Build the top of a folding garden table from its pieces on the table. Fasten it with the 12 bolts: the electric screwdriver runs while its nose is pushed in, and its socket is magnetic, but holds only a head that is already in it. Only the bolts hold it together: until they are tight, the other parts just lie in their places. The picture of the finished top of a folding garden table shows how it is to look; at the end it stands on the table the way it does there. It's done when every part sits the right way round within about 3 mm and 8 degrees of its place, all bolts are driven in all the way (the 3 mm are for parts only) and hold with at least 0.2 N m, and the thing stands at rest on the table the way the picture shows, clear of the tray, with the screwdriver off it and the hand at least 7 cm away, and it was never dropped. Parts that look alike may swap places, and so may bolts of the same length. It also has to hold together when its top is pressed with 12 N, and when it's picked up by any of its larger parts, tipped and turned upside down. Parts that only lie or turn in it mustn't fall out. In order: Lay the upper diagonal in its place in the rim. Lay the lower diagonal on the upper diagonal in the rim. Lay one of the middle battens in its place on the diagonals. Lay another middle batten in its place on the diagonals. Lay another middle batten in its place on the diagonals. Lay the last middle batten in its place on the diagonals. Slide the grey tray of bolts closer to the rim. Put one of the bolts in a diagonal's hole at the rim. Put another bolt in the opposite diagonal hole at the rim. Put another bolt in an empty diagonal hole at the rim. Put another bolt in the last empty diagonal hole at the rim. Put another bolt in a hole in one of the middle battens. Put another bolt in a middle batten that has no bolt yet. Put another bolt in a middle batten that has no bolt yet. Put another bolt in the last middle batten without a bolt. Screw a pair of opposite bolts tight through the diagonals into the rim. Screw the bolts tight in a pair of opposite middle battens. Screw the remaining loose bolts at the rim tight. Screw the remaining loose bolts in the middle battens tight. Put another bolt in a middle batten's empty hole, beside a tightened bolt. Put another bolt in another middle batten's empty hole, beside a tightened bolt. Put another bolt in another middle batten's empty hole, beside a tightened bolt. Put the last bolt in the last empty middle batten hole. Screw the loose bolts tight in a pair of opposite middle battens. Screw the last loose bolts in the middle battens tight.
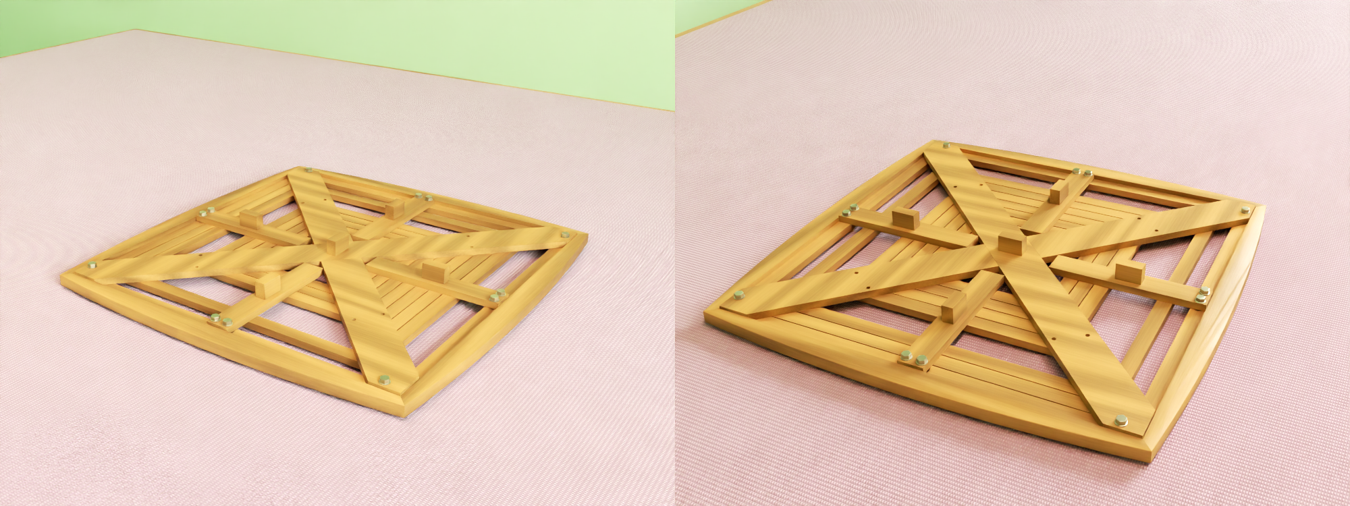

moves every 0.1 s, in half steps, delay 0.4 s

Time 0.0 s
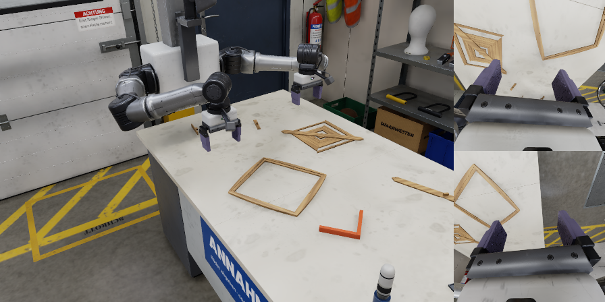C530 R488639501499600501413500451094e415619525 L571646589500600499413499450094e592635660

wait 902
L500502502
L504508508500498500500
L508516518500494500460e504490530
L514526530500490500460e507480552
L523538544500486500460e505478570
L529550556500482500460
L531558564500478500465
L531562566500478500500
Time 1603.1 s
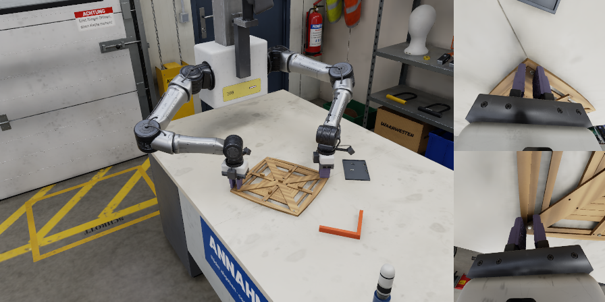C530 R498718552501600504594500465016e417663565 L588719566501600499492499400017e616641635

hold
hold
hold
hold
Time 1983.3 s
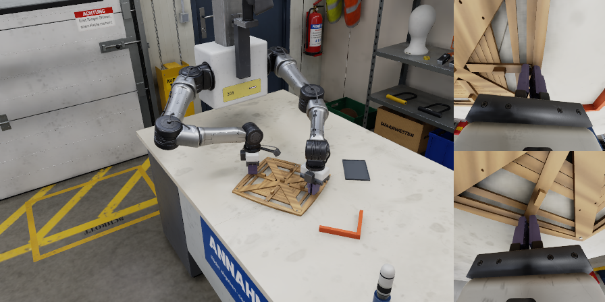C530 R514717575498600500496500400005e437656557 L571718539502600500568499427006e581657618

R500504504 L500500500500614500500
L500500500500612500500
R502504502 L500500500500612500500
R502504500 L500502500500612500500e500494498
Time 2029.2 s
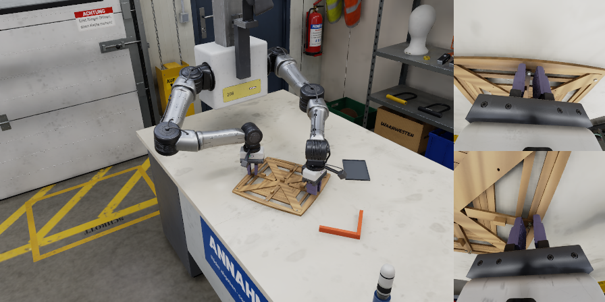C530 R515718576500600501400500505017e436663559 L572718538500600499445499416017e581656617

R500500500500386500500e506478494 L500500500500386500500
R500500500500398500500 L500500500500396500500
R500498500500440500500 L500498500498438500500
hold
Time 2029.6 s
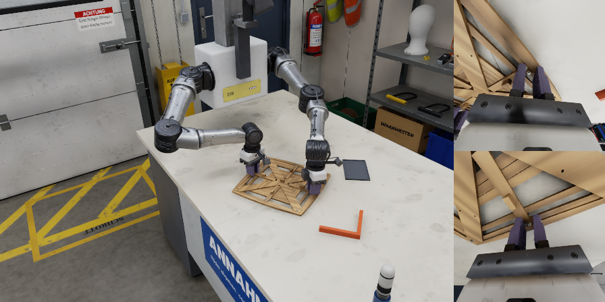C530 R515718576499600501432500426017e436659558 L572718539501600500529499404017e581657618

R502500500500498500500 L500500500500498500500
R500500500
hold
hold
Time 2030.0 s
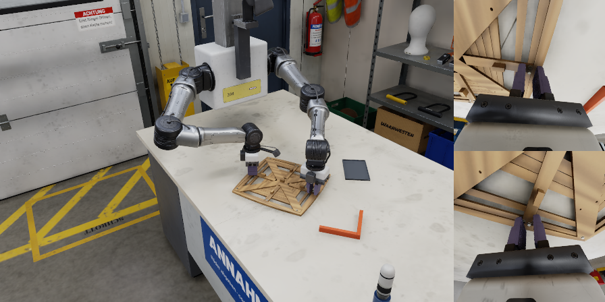C530 R514718575499600500495500400017e437656557 L571718539501600500584499445017e582656618

hold
hold
hold
hold
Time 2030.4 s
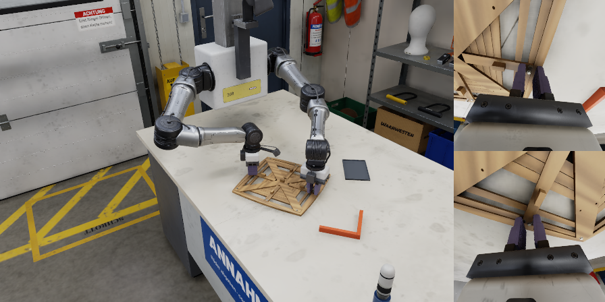C530 R514718575499600500496500400017e437656557 L571718539501600500584499446017e582656618

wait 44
R500500500500500500503 L500500500500498500500
L500500502500496500500
R502498500 L500500502502496500489
R502496500500504500500
R500498496500522500496
R500500494500552500500
R502500492500572500500 L502502500500526500500
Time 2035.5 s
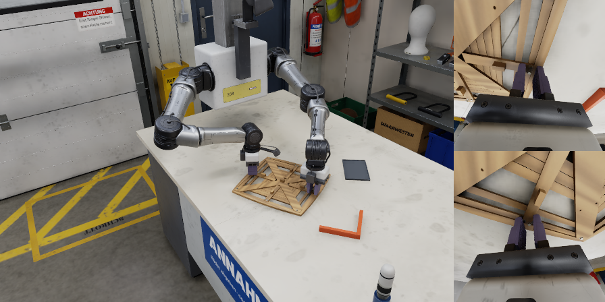C530 R514718575499600500496500400017e437656557 L571718539501600500585499448017e582656618

R504500492500580500506 L502502500500572500500
R504500490500582500500 L500502500498604500500
R504502490500582500500 L500502500498614500500
R504502492500580500500 L500502500500616500500e500496500
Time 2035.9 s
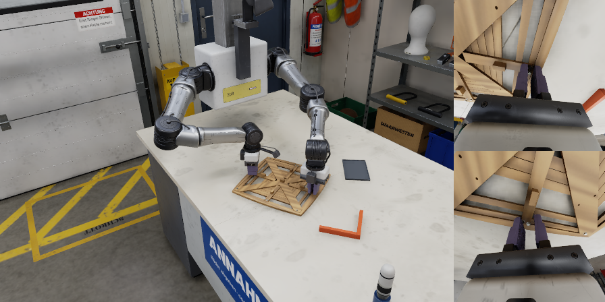C530 R515717574499600500477500403020e437657557 L571718539501600501586499448006e581656618

R502502492500576500500 L500502500500616498500
R502502492500560500500 L500500500500614498500
R500506496500534500500 L500500500500614500500
R500504500500512498500 L500500500500616500500
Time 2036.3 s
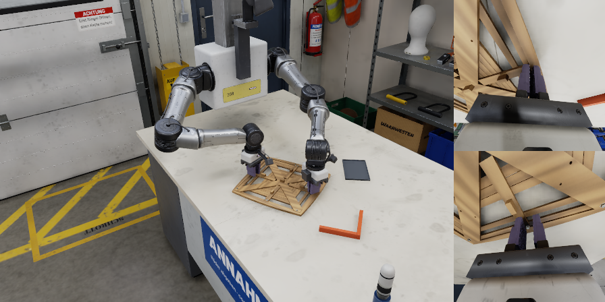C530 R515717573499600501425500434016e437659557 L572718539501600499533499406005e582657618

L500500500500616500500e496496498
R500500500500500500500 L500500500500616500500
L500500500500614500500
L500500500500616500500
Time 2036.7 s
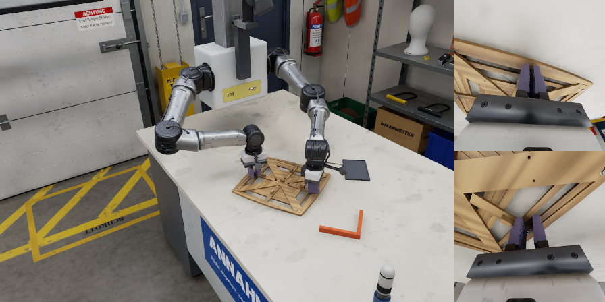C530 R516718572499600501404500473016e437662558 L572718538501600498449499414005e582657618

L500500500500616500500
L500500500500614498500e498494498
L500500500500616498500
L500500500500616500500
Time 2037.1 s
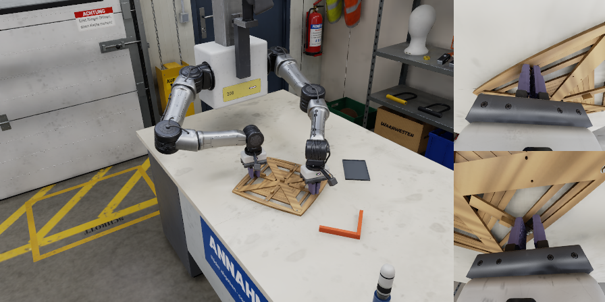C530 R516718572500600501403500474016e436661558 L572718538499600498401499485005e582657618

L500500502500616500500
L500500500500614500500
L502500500500614500500e498494498
L500500500500614500500
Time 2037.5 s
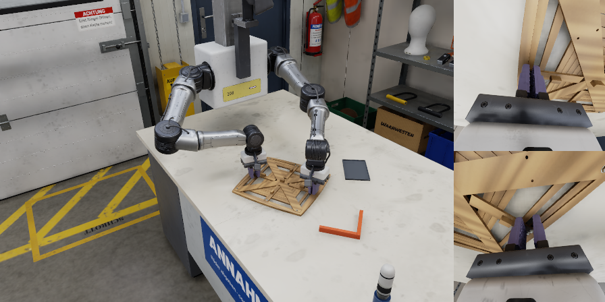C530 R516718572500600501404500474016e436661558 L571718537499600500425499567005e582656618

L500500500500616498500
L500500500500616500500
L500500500500616500500
L500500500500588500500
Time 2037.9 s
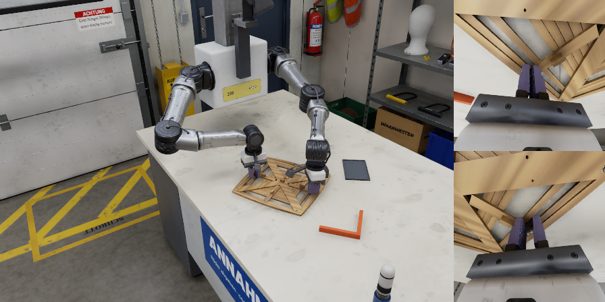C530 R516718572500600501404500474016e436661558 L570718537498600501504499600005e582656618

L500500500500542500500
L500500500500510500512
L500498500
hold
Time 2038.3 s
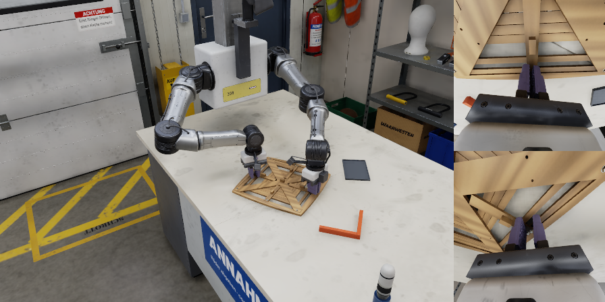C530 R516718572500600501404500474016e436661558 L570718538500600502579499561005e581657618

L500498500500500500500
L500500500500474500500e504492498
L500500500500428500500
L502498500500396500500
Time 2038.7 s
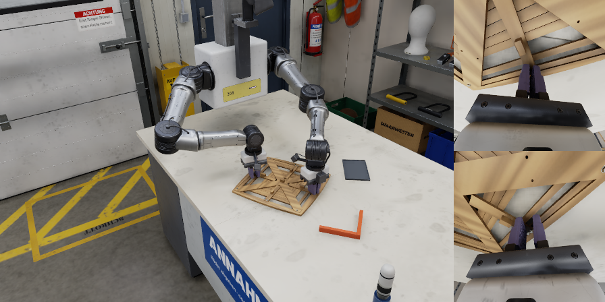C530 R516718572500600501404500474016e436661558 L570718538501600502589499545007e581657618

L500498500500386500500
L500502500500386500500
L498500500500386500500e498498500
L500500500500386500500
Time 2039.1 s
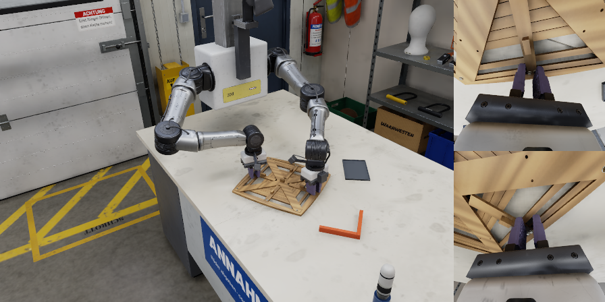C530 R516718572500600501404500474016e436662558 L570718538500600502575499566017e582656617

L500500500500386500500
L500502500500386500500
L500500500500386500500e500496500
L500500500500386500500
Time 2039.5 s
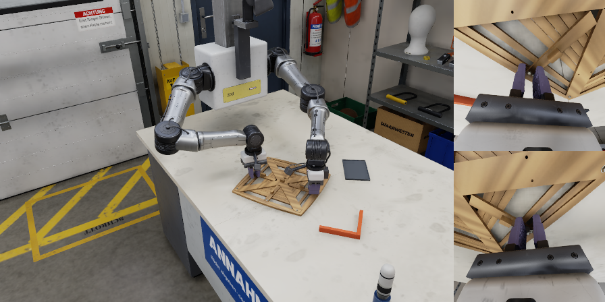C530 R516718572500600501404500474016e436662558 L570718537499600501498499600017e582656618

L500500500500386500500
L500502500500384500500
L500500500500386500500e500496500
L498500500500386500500
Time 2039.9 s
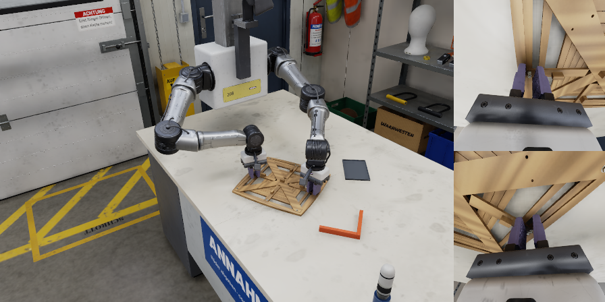C530 R516718572500600501404500474016e436662558 L572718537499600500416499554017e582656618

L500498500500386500500
L500500500500386500500
L502500500500386500500
L500500500500384500500e502496500
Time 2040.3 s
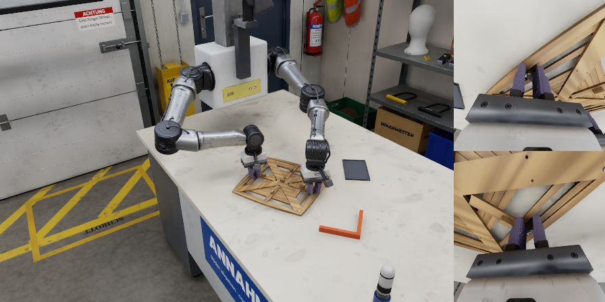C530 R516718572500600501404500474016e436662558 L572718538499600499402499481017e582656618

Re502494498 L502500500500384500500
L502500500500386500500
L500500500498388500500
L498502500500386500500
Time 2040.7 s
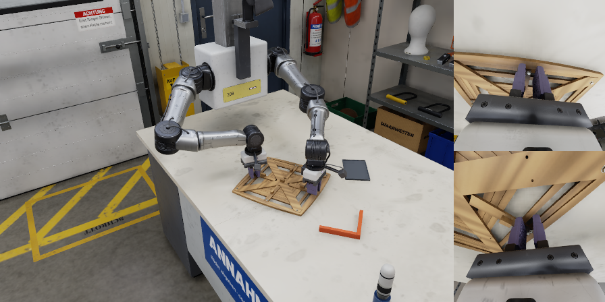C530 R516718572500600501404500474016e436662558 L572718538501600499451499413017e581657618

L500500502500386500500
L498500500500412500500
L502500500500458500500
L500500500
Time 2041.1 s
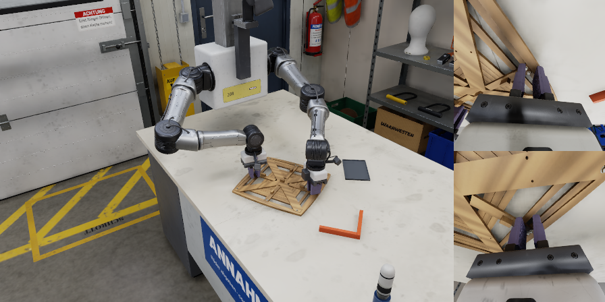C530 R516718572500600501404500474016e436661558 L572718539502600499536499407017e582657618

hold
hold
hold
hold
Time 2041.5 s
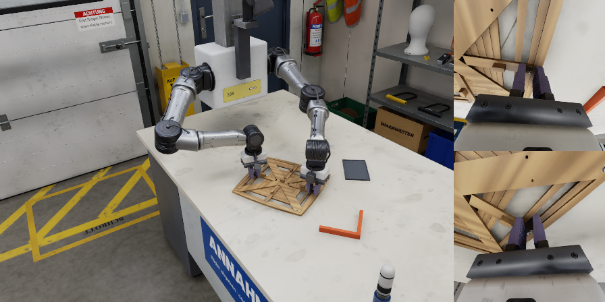C530 R516718572500600501404500474016e436661558 L571718539501600501583499445017e582657618

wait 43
R500500500500500500494 L500500500500500500503
hold
R500498500500500500490 L500498500
L500498500500504500496
L500498500500510500500
L500498498500532500500e494492498
R500500500500502500500 L500498496500560500500
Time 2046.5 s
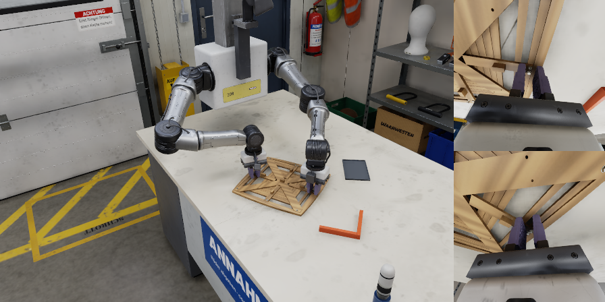C530 R516718572500600501404500474016e436661558 L571718539502600501583499445020e582657618

R494500500500534500500 L500500494500576500500
R488500498500580500500 L502502494500580500500
R484500500500606500500 L502500496500582500500
R484500504500612500500 L500500496500586500500
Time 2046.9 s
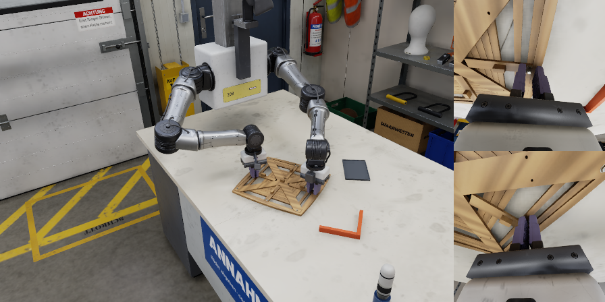C530 R516718572500600501404500474005e436661558 L571718539502600500576499435016e581657618

R486500508500612500500 L502500494500586500500
R488500510500612500500 L502500494500584500500
R490500512500612500500 L502500496500582500500
R494500514500610500500 L502500496500582500500
